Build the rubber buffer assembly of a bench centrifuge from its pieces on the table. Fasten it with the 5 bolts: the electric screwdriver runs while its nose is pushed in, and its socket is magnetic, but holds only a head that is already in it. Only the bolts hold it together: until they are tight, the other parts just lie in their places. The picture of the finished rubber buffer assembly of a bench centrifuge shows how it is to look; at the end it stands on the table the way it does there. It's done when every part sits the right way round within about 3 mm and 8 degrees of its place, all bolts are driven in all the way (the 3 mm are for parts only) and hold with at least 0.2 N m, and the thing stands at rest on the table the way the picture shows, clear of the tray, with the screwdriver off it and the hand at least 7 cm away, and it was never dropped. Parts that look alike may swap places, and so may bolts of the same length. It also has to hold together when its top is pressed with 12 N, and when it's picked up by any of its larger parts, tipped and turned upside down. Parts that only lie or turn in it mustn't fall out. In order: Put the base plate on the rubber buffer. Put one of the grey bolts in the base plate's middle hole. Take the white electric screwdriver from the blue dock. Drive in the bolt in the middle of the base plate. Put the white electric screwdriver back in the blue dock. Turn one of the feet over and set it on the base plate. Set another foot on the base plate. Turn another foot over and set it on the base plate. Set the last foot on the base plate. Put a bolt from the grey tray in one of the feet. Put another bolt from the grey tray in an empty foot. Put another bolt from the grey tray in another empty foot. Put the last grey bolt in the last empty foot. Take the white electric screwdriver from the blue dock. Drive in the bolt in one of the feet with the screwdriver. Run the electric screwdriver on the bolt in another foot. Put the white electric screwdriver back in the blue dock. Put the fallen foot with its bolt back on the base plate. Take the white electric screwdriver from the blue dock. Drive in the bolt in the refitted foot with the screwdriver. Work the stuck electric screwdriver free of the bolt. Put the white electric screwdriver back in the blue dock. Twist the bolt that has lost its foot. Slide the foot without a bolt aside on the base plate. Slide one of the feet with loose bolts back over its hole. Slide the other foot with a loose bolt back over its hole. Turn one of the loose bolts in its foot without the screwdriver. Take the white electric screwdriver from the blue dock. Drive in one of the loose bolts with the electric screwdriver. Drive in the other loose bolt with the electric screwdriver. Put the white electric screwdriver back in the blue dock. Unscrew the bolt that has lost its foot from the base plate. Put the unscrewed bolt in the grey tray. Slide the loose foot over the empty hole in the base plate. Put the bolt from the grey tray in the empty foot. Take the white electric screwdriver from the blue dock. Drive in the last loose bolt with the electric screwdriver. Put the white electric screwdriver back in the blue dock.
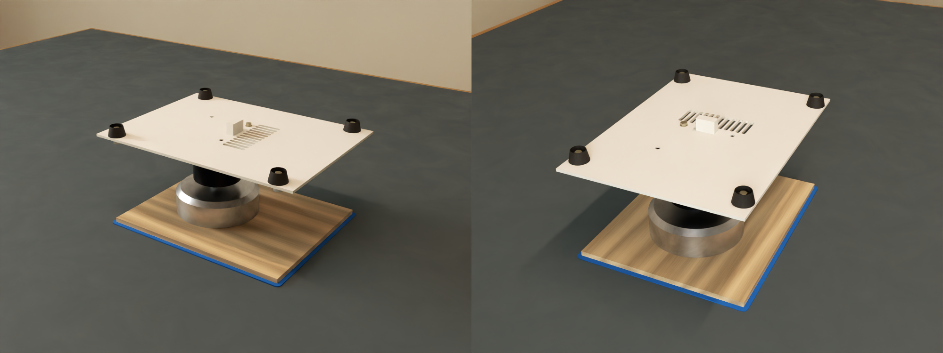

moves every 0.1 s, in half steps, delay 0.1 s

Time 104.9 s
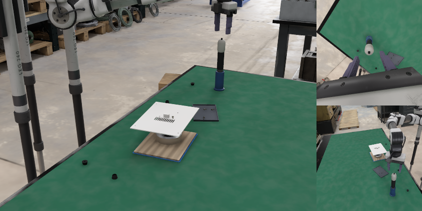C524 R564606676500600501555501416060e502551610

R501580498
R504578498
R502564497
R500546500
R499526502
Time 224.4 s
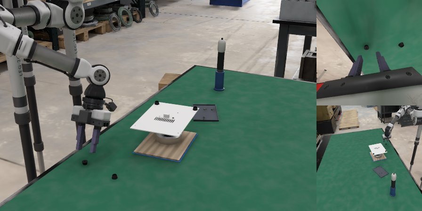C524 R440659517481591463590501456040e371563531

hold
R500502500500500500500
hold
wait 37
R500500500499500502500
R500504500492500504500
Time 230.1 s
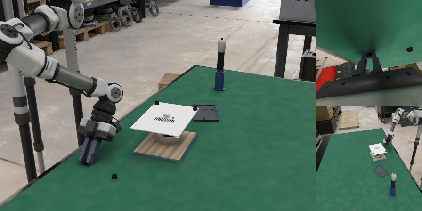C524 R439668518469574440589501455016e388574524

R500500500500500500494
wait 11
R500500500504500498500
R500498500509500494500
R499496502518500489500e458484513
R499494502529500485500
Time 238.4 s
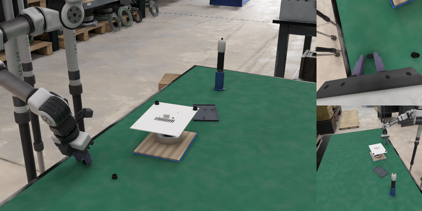C524 R439667518516594531588500453027e357576541

R502500501443504532500e531426476
R503500502442504534500
R500502503442504534500e558464463
R500500500443504532500
R500504500448504529500
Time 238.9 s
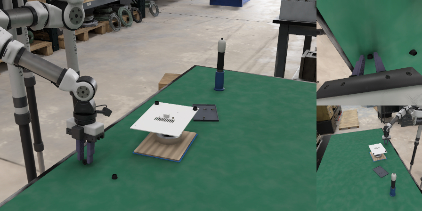C524 R439668519488598482587501450027e369564533

R503504500455504526500
R504504501466504519500
R503502500476502515494
R500502500
hold
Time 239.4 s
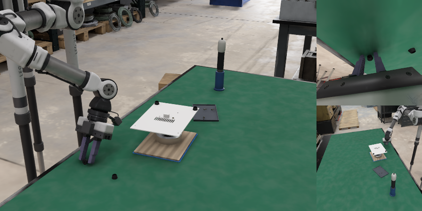C524 R440669519474587458585501448027e383567526

hold
R498500499500500500494
hold
R500500500500500500494
hold
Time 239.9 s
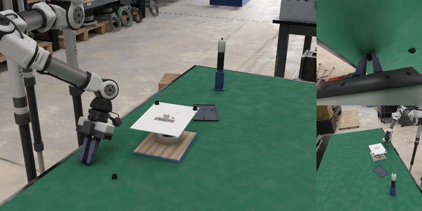C524 R440669519473587458585501448016e383567526

hold
hold
R500500500500500500494
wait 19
R500498500
R500496497
R500490497
R501486498
R506472502504500498500
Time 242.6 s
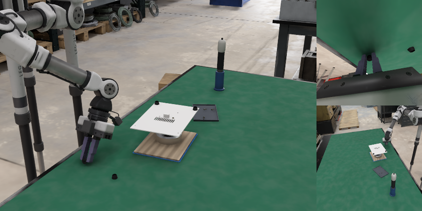C524 R440667519473587458585501448015e383565526

R512458501509498494500e480472510
R526440502518496489500
R540430503528492483500
R559426505538490479500e466462522
R574422505549488475500
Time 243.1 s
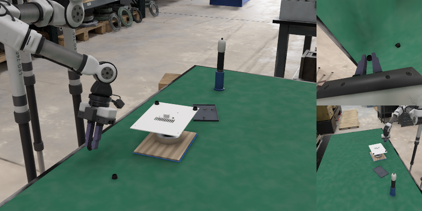C524 R448652520484595473588501452015e376556530

R591428506556486472500
R604434506559484469500
R612452507560484470500
R617464508560484473500
R620476508562484477500
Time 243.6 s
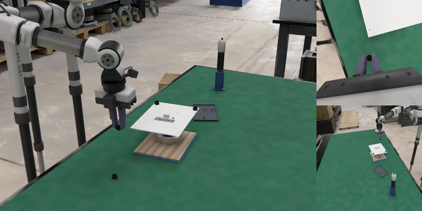C524 R473638522508597522593501465015e381563527

R622484507561484479500
R624496506560486480500
R619506505556488482500
R606514505549490485500
R588516506538492489500
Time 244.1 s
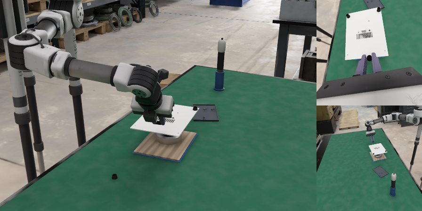C524 R502636523516572568597500477015e411584521

R561516506525494494500
R538512503514496498500
R519508502
R507504500503500500500
hold
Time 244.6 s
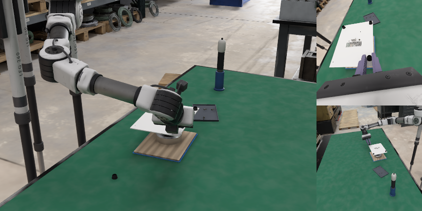C524 R512639524516562577598500480015e424590523

hold
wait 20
R499504502
R499508502
R500514503
R502518501498500499500
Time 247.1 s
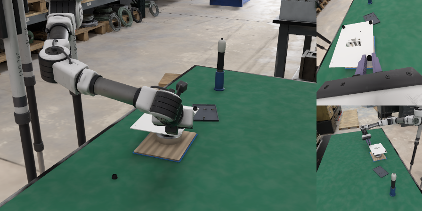C524 R512640524516561577598500480015e424591523

R500516503
R499510502500500500514
R500504500500500500510
hold
R500500500
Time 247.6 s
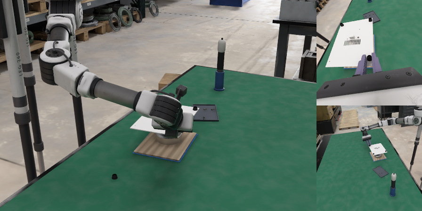C524 R512643524516562577598500480025e424592523

hold
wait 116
R500498500
R500496500
R500492500
R500490500
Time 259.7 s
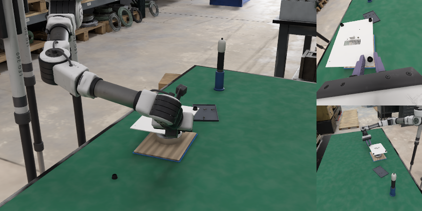C524 R512642524516562577598500480025e424591523

R496486499499502502500
R488482493496504502500
R475478486489510502500
R462480477478516506500
R447482470469526511500
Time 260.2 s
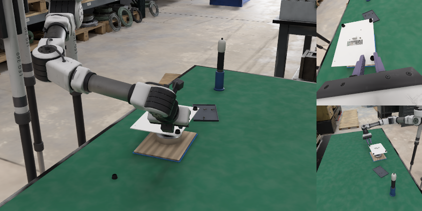C524 R507638522519568571596500474025e416587522

R432490464458534516500
R422496461452542521506
R419504458450546527500
R420510457450546533500
R420518457451546538500
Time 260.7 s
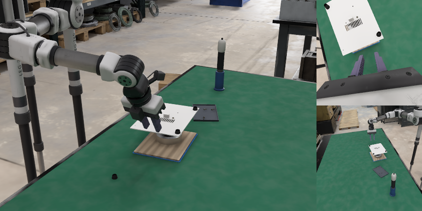C524 R489637512521593530581501442031e392568523

R421526458454548541508
R425536461458548546500
R429544464463548549500
R440556470467546550500
R448566473472542547500
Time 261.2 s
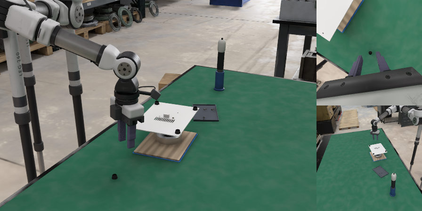C524 R471647503486599493551501414039e398552524

R461566478479534542500
R472558484485528534500
R484542491490518523500
R491526496496510512500
R496512499499504504500
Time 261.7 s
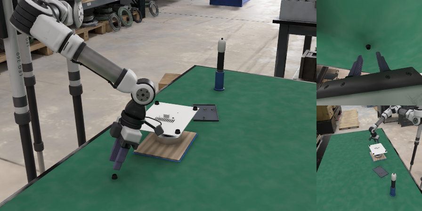C524 R464660499460591487531500405039e412557521

hold
hold
hold
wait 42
R501502498501500496500
R501502498504500488495
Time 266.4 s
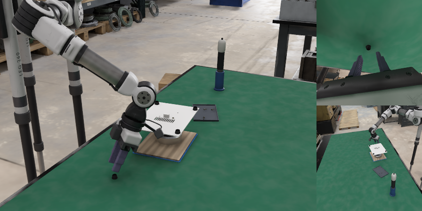C524 R464660499461591488531500405039e412558521

R503508500511500473500
R503512502514500458494
R504516501517500445500
R504514501520500437493
R504514501517500440500
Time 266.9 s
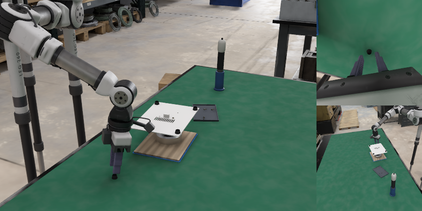C524 R465663499496600499531501405026e391563524

R503516502516500449500
R503520502511500463500
R503522500507500478500
R503518500503500490500
R502514501502500497494
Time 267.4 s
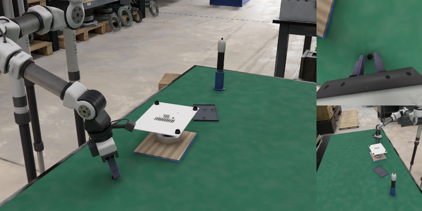C524 R466667499524597508531500405026e376574529

R500508500
hold
hold
R500500500500500500494
hold
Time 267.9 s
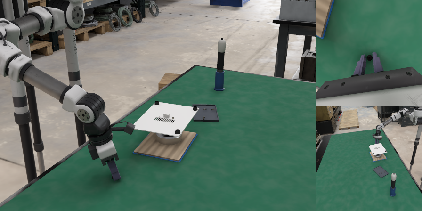C524 R466668499524597508531500405015e376574529

R500500500500500500494
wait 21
R500498500
R500496500
R501492498
R500488500
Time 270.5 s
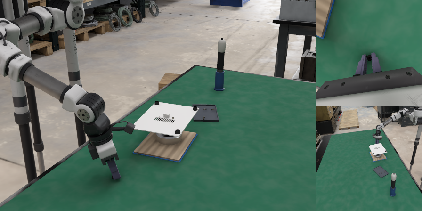C524 R466668499524597508531500405014e376574529

R500476503500498500500
R500464507500494500500
R502446514500490500500
R504432521500484500500
R512418537500476500500
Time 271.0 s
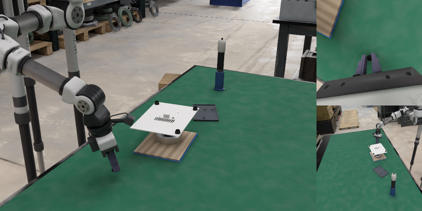C524 R466659501524597509536500407014e374568530

R519414552502470501500
R525422569502466501500
R528434582500464500500
R532456590501466498500
R534474594503468500500
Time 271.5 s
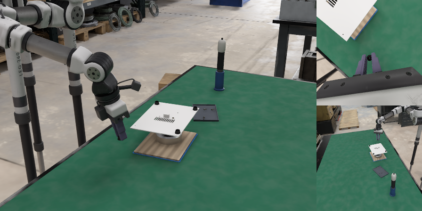C524 R471640517520597514559500420014e375558530

R532492584502472501500
R524502571500478500500
R517508553500486500500
R512510537501492498500
R508508519
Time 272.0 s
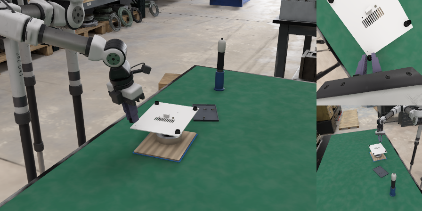C524 R477639535517597519574500432014e381557528

hold
hold
hold
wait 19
R502504501
R503510500
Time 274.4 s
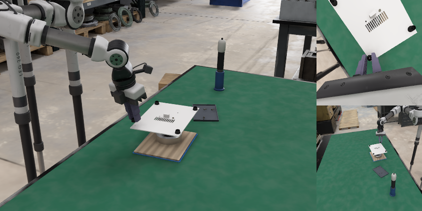C524 R478640536517597519574500433014e381558528

R504516501
R504518501
R502516501
R500512500499500502515
R500506500499500502511
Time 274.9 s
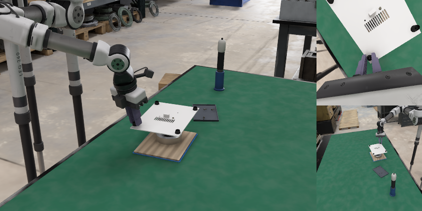C524 R479644536517597519574500433014e383559527

hold
hold
hold
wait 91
R502498501
R502494501
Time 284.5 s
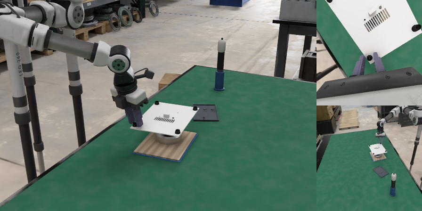C524 R479644536516597519574500433025e383559527

R500488500
R502480504
R512472511500498500500
R525464524499494502500
R538456536498492503500
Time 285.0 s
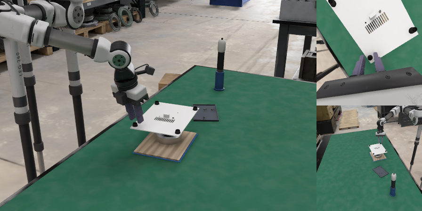C524 R480640538516597519575500434025e385556526

R550454553496490502500
R564456568495486504500
R575466579494482505500
R582474587494482505500
R586484592494482505500
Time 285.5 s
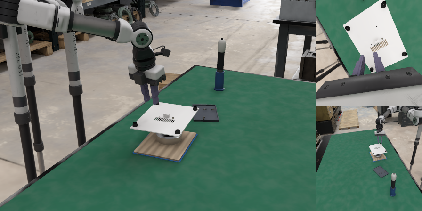C524 R495629554511598516582500443025e407549523

R586490592494482505500
R587500591492482504500
R586514588493482502500
R585528587493482502500
R580542580492482504500
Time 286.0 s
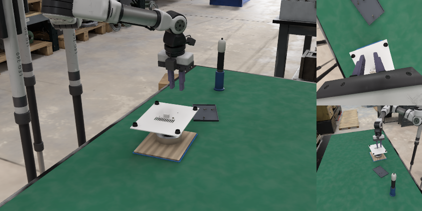C524 R517629576505599511590501456025e441549528

R575556574490482503500
R568570566492482501500
R561582559492482501500
R550588550492482501500
R540588543492484501500
